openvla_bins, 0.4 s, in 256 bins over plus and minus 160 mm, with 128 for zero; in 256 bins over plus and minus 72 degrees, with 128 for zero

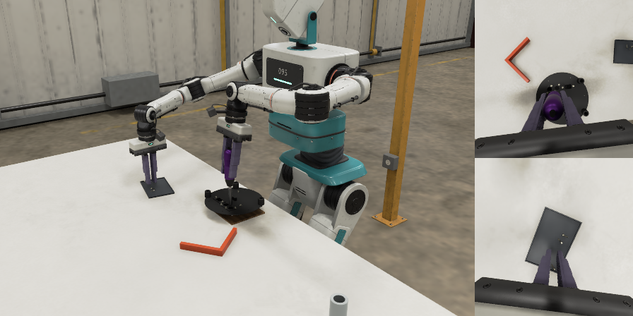R -325 82 1732, 1 92 38, -80 24 -55, 14. L -27 44 1466, -12 95 28, -57 -30 77, 33. Base. Camera 751, -2 -93 -38

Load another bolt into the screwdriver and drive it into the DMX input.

126 124 137 129 177 147 18 128 129 128 128 128 128 46 128 128 128
